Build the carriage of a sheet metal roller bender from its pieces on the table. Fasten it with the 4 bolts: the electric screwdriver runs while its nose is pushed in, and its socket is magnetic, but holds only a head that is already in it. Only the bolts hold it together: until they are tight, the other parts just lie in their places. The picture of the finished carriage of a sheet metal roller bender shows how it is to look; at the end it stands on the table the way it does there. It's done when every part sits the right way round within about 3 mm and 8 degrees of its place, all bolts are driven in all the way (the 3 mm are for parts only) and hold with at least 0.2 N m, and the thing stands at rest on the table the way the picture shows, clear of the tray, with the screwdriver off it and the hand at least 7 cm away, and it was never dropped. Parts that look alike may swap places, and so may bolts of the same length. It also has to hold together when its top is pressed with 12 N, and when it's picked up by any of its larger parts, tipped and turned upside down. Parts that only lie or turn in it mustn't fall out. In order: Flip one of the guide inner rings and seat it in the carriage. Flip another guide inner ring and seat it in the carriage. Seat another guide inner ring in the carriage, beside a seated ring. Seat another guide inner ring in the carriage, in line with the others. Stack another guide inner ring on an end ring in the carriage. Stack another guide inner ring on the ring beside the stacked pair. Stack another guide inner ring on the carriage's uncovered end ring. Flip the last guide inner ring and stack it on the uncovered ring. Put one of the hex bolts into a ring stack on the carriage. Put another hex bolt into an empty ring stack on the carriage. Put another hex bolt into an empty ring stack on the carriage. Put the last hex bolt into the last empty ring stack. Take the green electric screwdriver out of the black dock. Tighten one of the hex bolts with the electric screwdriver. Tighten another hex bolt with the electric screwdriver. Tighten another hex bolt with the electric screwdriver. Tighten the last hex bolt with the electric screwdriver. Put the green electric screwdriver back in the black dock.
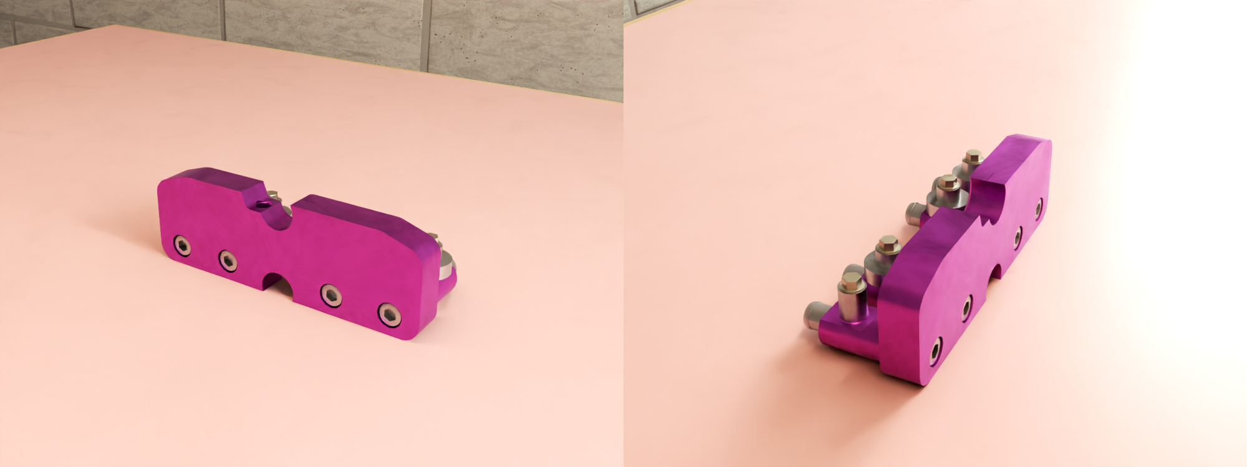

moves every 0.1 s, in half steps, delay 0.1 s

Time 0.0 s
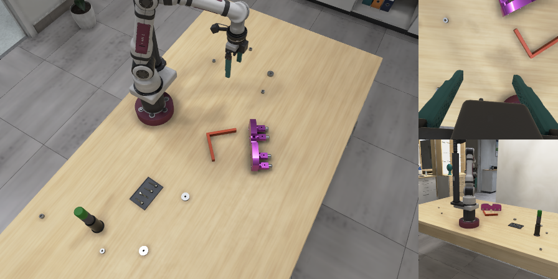C561 R523721453500600500448500415080

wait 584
R507508508503504503500
R517520518508510506494
R532534531515518507500
R547548543523524511490
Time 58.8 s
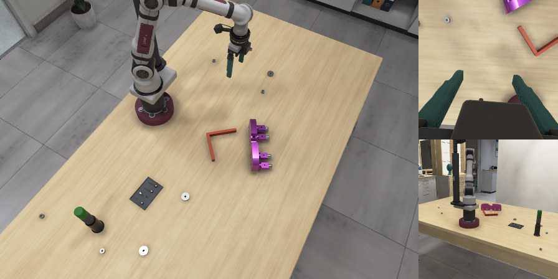C561 R526724455497600504443502418080

R555556551527528512500
R560560551530530513496
R561562555530532513500
R560560558529532511496
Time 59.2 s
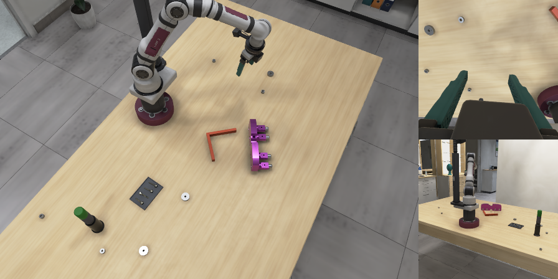C561 R538736466489596525427509433066

R561560560529532511500
R560560558530532513496
R560562558530532513500
R561562560529532511495
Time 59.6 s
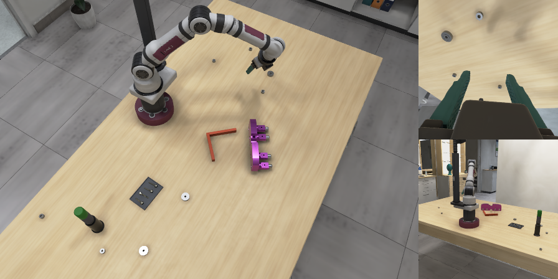C561 R550750479486587547412511454058

R561560560529532511500
R560560558529534511496
R559562556529534511500
R559560556529532511497
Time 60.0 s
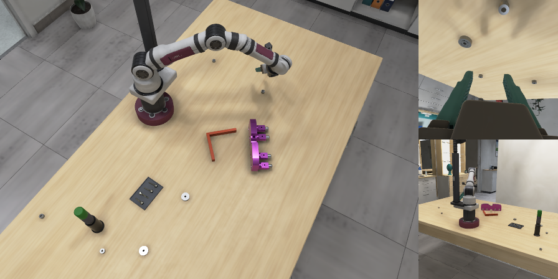C561 R563763491491574566403508478049

R559558554529532511500
R555556549527530510500
R541550533519522506500
R522542516509514501500
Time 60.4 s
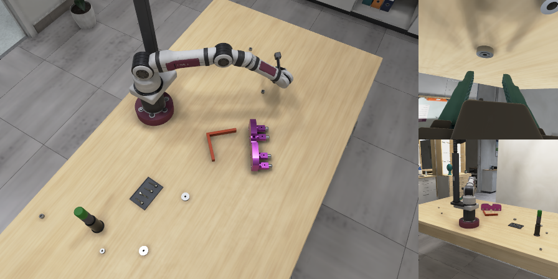C561 R574776502499560580400500498046

R511528507504508499500
hold
hold
hold
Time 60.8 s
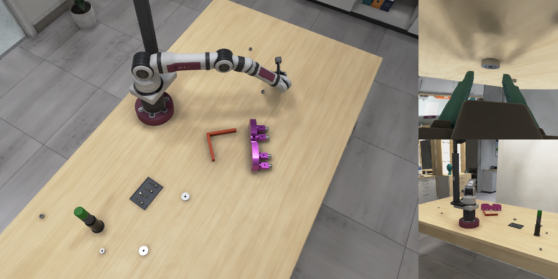C561 R576781504502557582400500503046

R500500500500500500500
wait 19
R498508501
R496522501
R496524501
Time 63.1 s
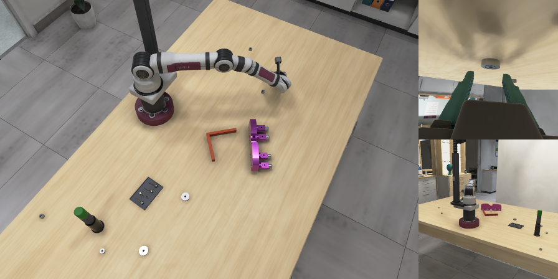C561 R576781504502557582400500503046

R498518501
R499512498
hold
hold
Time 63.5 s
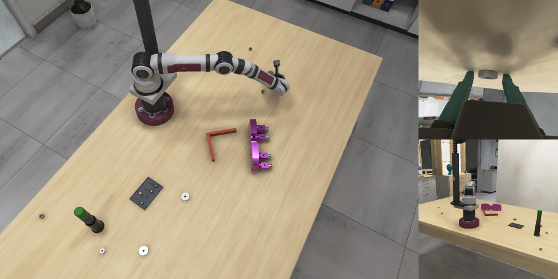C561 R575786504502557582400500503046

R500498500500500500460
R501500502500500500460
R500500500500500500460
R500500500500500500469
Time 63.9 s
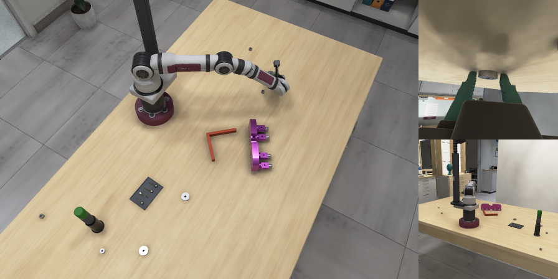C561 R575786504502557582400500503031

hold
hold
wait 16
R500488500
R500474500
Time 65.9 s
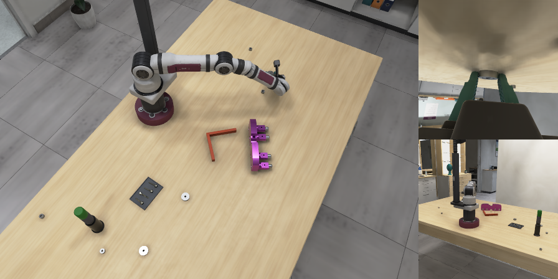C561 R575785504502557582400500503031

R495470498488498502500
R489472498473494503500
R480482496457492504500
R474490492444490502500
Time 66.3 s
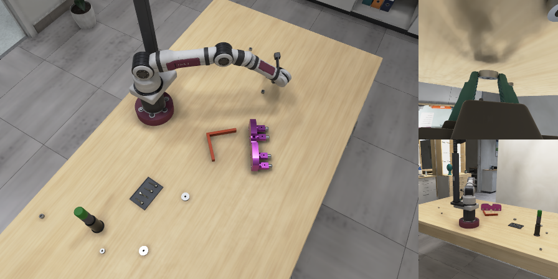C561 R574779503500568573400499501031

R473496490436490499500
R473498488434490493500
R471500489437490488500
R469500489439488487500
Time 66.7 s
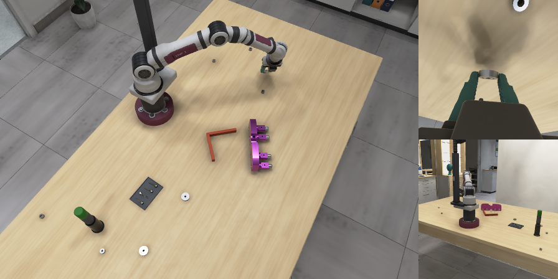C561 R568779501499593536400502494031

R471498489439488489500
R473498490442490492500
R473500490441492495500
R473502490439494495500
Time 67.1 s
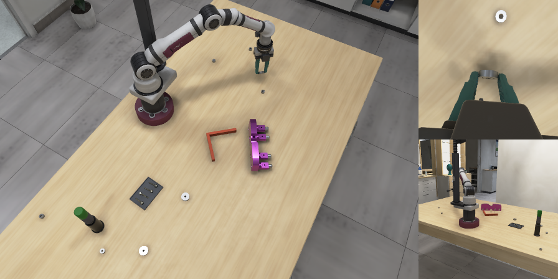C561 R562778499506600493401505484031

R476500491440492493500
R476502491440492493500
R480510492452494495500
R487518494469496496500
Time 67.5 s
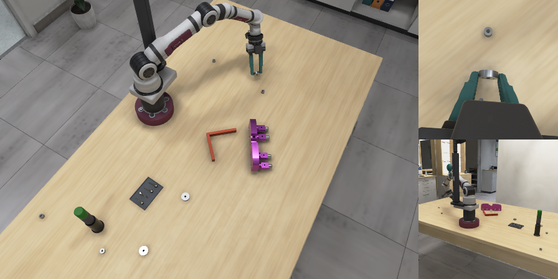C561 R556779497511588453402501478031

R493516498484498497500
hold
hold
hold
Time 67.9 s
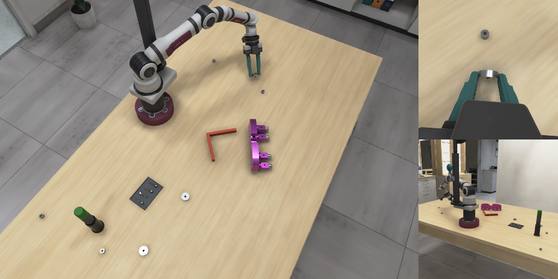C561 R555781497513582444403500477031

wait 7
R497506499
R497514499
R498514501
R500510500
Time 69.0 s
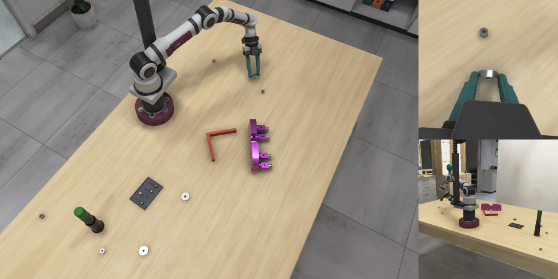C561 R555783496513582444403500477031

hold
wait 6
R502504499500500500515
hold
hold
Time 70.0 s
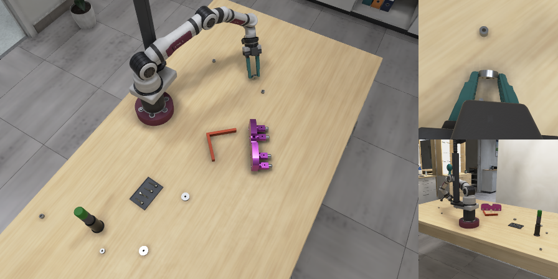C561 R555784496513582444403500477031

hold
hold
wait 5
R500496500503500501500
R500486500505500502500
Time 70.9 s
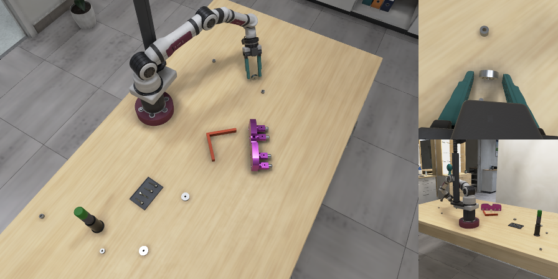C561 R555784496513582444403500477046

R500480500512500504500
R500484500528500507500
R499492498543500509500
R499496498553502512500
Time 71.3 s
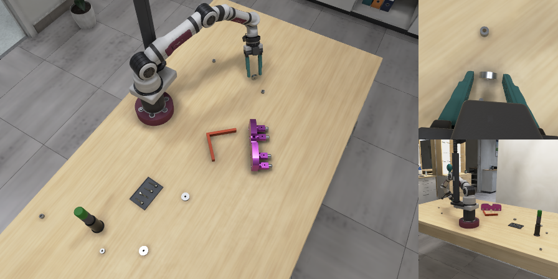C561 R555781496511588454403499476046

R499498498556502515500
R500500500556500515500
R502500499553500514500
R502500499555500513500
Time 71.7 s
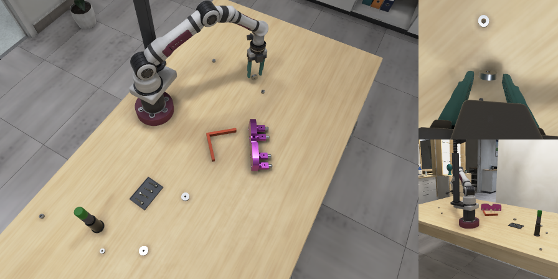C561 R555781496501600492403500477046

R500500500555500513500
R500500500556500515500
R500498500558500514500
R500498500558500514500
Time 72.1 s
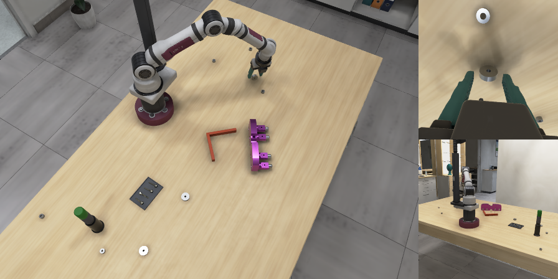C561 R555781496492594532403499477046

R500500500557500512500
R500500500557500512500
R499500498558502514500
R499502498556500515500
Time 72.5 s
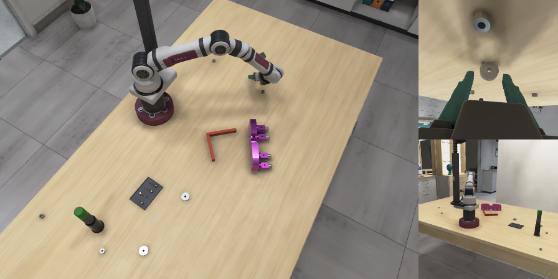C561 R555781496484572568403500476046

R499502498551500512500
R497502499537500509500
R498502501523500507500
R498502501511500502500
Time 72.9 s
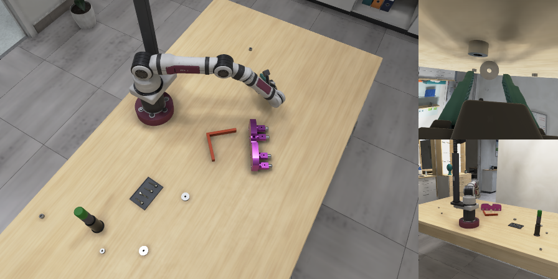C561 R555781495479542588403500476046

hold
hold
hold
hold
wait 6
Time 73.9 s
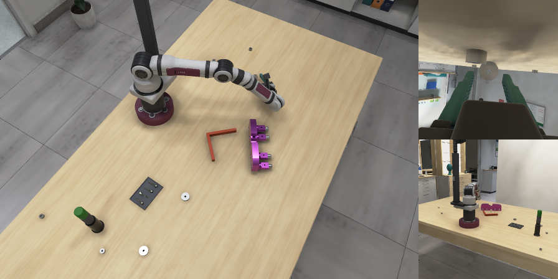C561 R555781495478537590403500476046

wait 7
R501506502
R499516504
R499518504
R500514500
R499508498
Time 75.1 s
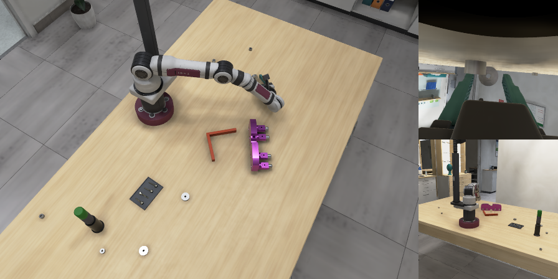C561 R555784496478537590403500476046

hold
hold
R502500499500500500460
R500500500500500500460
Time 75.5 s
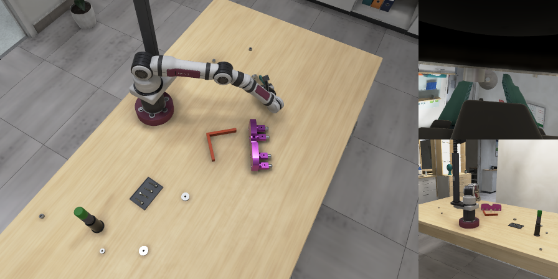C561 R555785496478537590403500476046

R500500500500500500460
R500500500500500500490
R500500500500500500490
R500500500500500500490
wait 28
R500498500
R501488497498502501500
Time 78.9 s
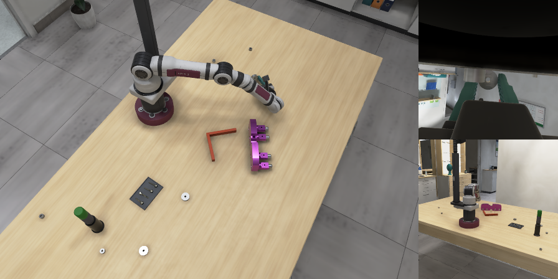C561 R555785496478537590403500476031

R501476489495504504500
R500472464482512510500
R498476439470522517500
R498478420458528521500
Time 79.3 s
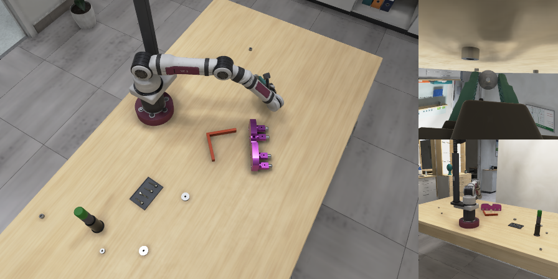C561 R555780490483545588401493484031

R498476408451532525500
R498474401448534526500
R498476401448536526500
R498476401448536526500
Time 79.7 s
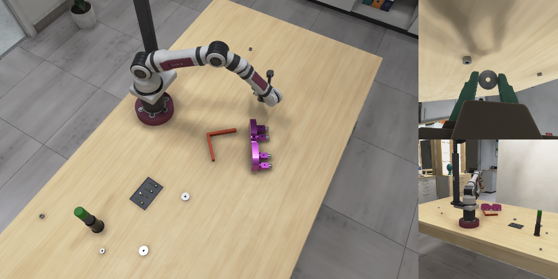C561 R554775470493571570404476515031

R500476401448536526500
R501476398448536526500
R499476399448536526500
R501476398448536526500
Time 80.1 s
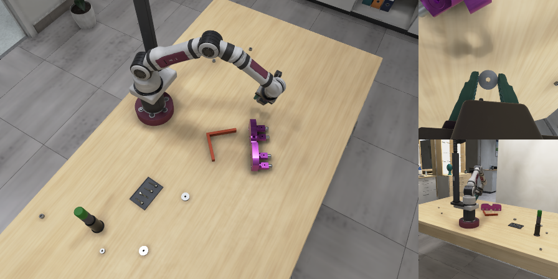C561 R554769448493591541419471551031

R504476399448536526500
R502478402448534526500
R502482406448532526500
R500486413451530525500
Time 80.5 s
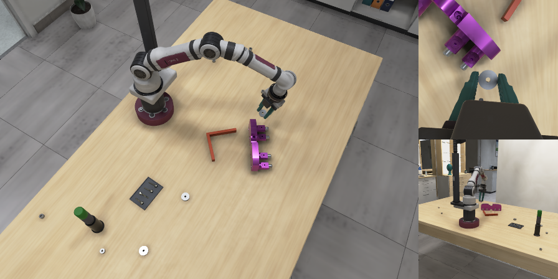C561 R554764427481598509441481579031

R498496420457528521500
R501528441467522515500
R502560463480516509500
R502562482489508504500
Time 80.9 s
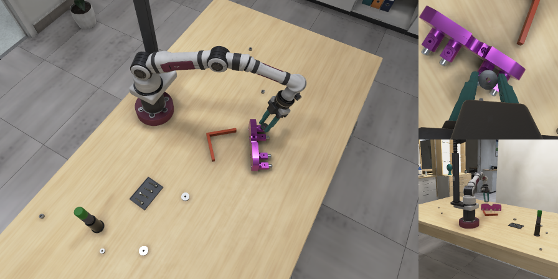C561 R554767412467593488459497591031

R502546493
R502524499
R502508499499500498500
hold
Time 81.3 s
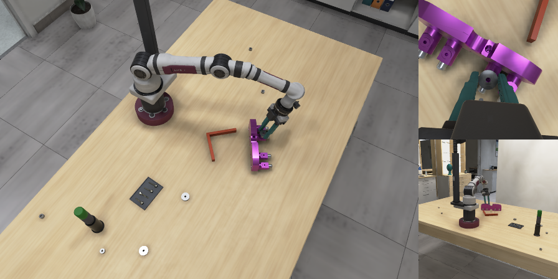C561 R554775411466593486461500592031

hold
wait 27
R499508503
R499516504
R499516503
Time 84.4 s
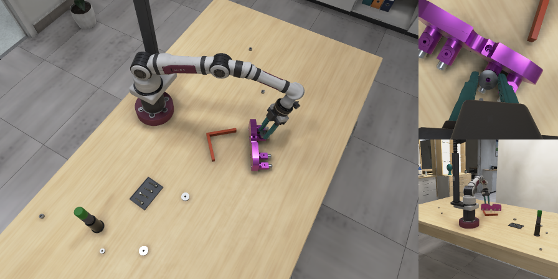C561 R554776411466593486461500592031

R500512500
R500508500
R500504500
R498504501
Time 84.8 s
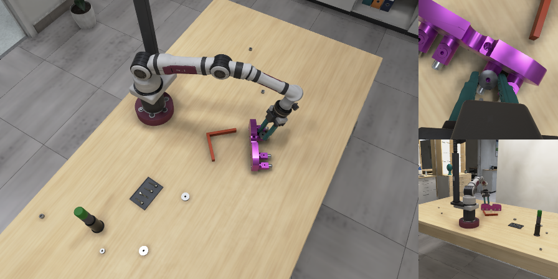C561 R554779411466593485461500592031

R498504501
hold
hold
hold
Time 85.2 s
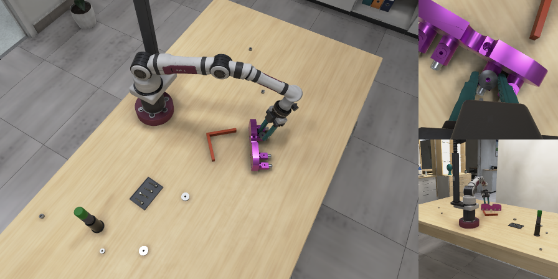C561 R554779411466593485461500592031

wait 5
R500502500500500500515
R500502500500500500504
hold
hold
hold
hold
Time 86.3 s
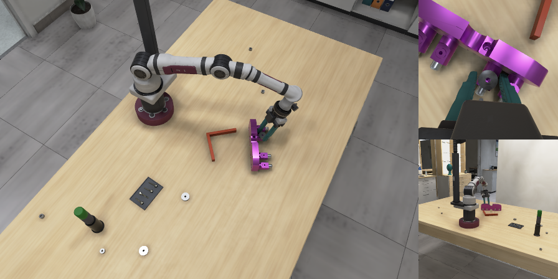C561 R554780411466593485461500592035

hold
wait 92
R500496500
R500486500
R499478498
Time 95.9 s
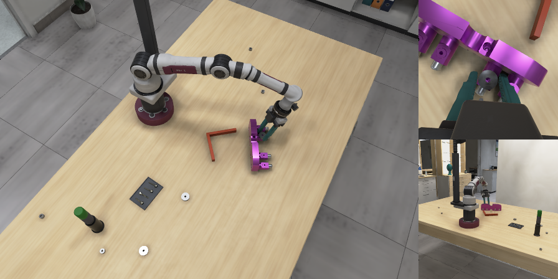C561 R554779411466593485461500592035

R499472498
R499462498
R496444495503500501500
R485430488508498504504
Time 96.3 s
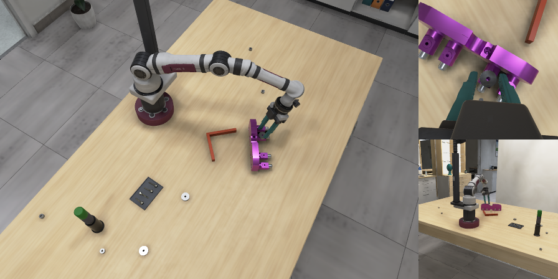C561 R554771411466593486461500592035

R464436474521496506500
R444454460535494505500
R430482450543494502500
R424504444546494499500
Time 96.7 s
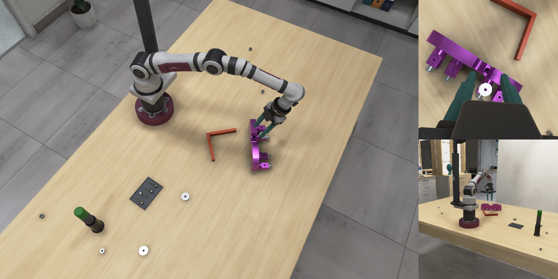C561 R545760404465594502458482589039

R423514442545496495500
R427516442542500488500
R427520442540504482500
R428520444537506477504
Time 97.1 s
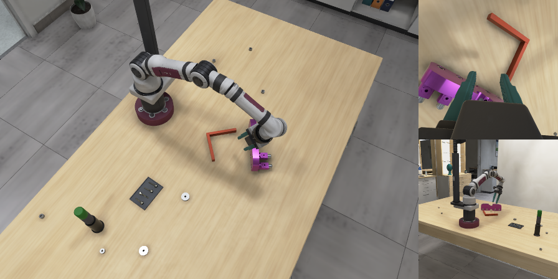C561 R529763391471590532454458578039

R431520446533508474500
R431518446529510469500
R428518444524512464500
R428516444519514462500
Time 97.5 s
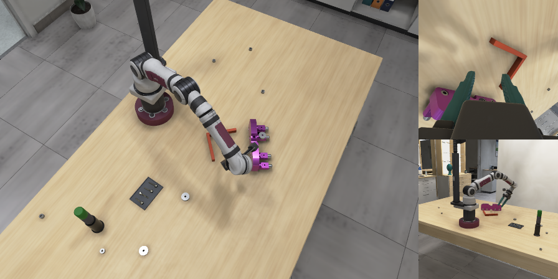C561 R513767379494583555448450569043

R431516446514516461500
R433516445511516458500
R433518445504518456500
R430520444498520456505
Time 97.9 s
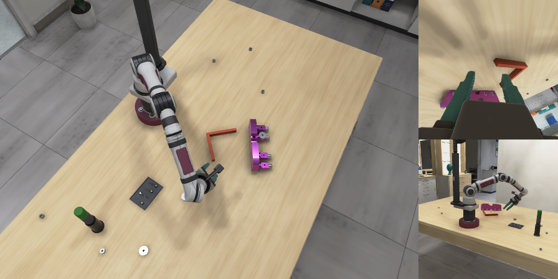C561 R498771367527574562442461571043

R427520442491522456500
R427520442487522456500
R430522444482522460500
R439522451480520467500
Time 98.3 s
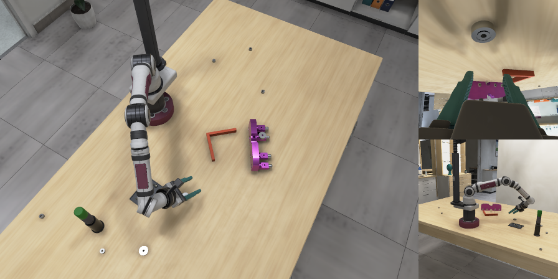C561 R482775354560562550446485583048

R462526469485514480500
R484528484493506492500
R496518493497502499503
hold
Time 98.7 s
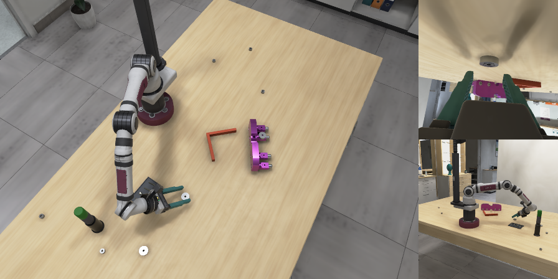C561 R475780348572557540452500588048

hold
R500500500500500500497
hold
hold
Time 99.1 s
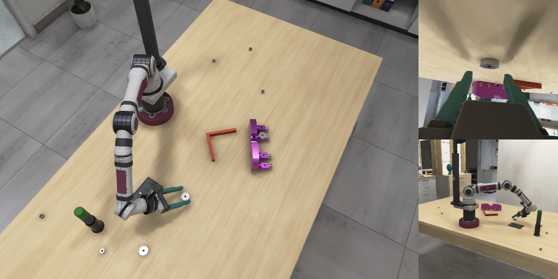C561 R475781348572557539452500588051

hold
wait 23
R500510500
R498522501
R498522501
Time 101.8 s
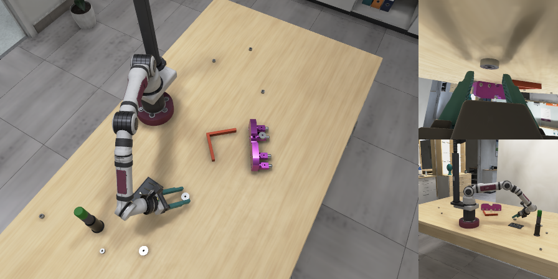C561 R475782348572557539452500588046

R500516500
R500510500
hold
hold
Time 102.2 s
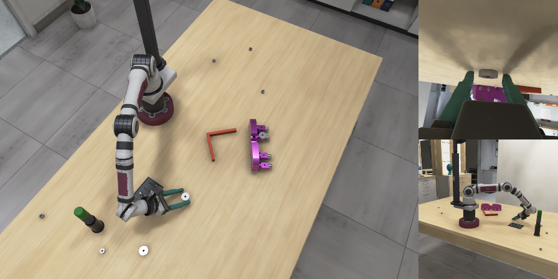C561 R475785348572557539452500588046

R500500500500500500460
R500500500500500500460
R500500500500500500460
R500500500500500500460
hold
